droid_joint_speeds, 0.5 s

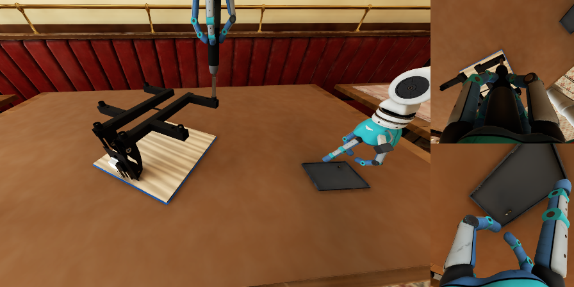R joints 65 45 -91 64 -90 59 -168, 526 -324 804, 0 0 -100, 94 34 0, 12, tips 0 -12 111, 94 0 111, 0 13 111, -96 0 108. L joints 94 28 -79 53 -81 88 -42, 584 112 1079, 1 -3 -100, 9 -100 3, 22, tips 0 17 122, 17 0 123, 0 -18 122, -17 0 123. Torso joints 522. Base. Head 12 42. Camera 157 17 1123, 73 16 -67, 21 -98 0

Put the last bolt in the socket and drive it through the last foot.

[-0.10, -0.17, -0.02, -0.18, -0.04, -0.09, 0.11, 0.93, 0.000, 0.002, 0.001, 0.000, 0.000, 0.000, 0.000, 0.000, 0.002, -0.001, 0.000, -0.001, -0.01, 0.27, 0.21, 0.37, 0.07, 0.05, 0.12, 0.94, 0.000, 0.000, 0.000, -0.002, 0.000, -0.002, 0.000, 0.000, -0.002, 0.000, 0.000, 0.000, 0.002, 0.000, 0.000, 0.000, 0.00, 0.00]
